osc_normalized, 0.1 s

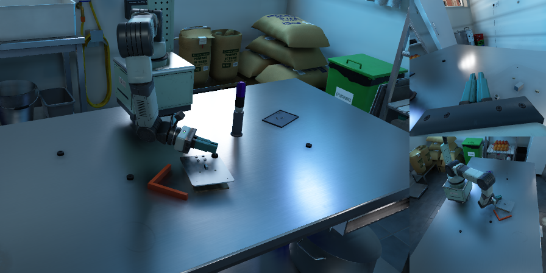R 421 27 69, 65 74 -17, 75 -66 0, 6. Camera 1450 -645 749, -75 47 -46, 50 86 6

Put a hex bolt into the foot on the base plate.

[0.000, 0.002, -0.008, 0.000, 0.000, 0.000, 1.00]
